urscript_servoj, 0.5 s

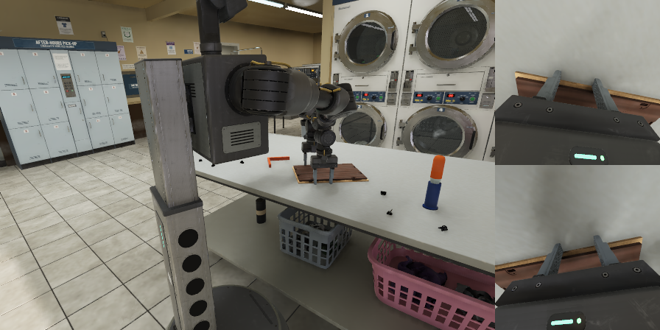R joints 82 -12 -117 54 -65 8 101, 554 23 12, 0 -1 -100, -85 52 0, 60. L joints 79 1 -124 21 -65 26 -1, 677 231 15, 1 1 -100, 86 -52 0, 60. Torso joints 729. Base. Camera -273 -791 492, 45 83 -32, 87 -49 -5
servoj([1.4346, -0.2119, -2.0386, 0.9460, -1.1404, 0.1343, 1.7696]) # right
rq_move(117) # right
servoj([1.3842, 0.0167, -2.1723, 0.3727, -1.1350, 0.4561, -0.0231]) # left
rq_move(116) # left
set_torso([0.729])
set_base([0.000, 0.000, 0.0000])

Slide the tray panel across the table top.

servoj([1.4220, -0.1318, -1.9603, 1.2615, -1.1725, -0.0358, 2.1240]) # right
rq_move(116) # right
servoj([1.4166, 0.1606, -1.9706, 0.7860, -1.1625, 0.1811, -0.0184]) # left
set_torso([0.732])
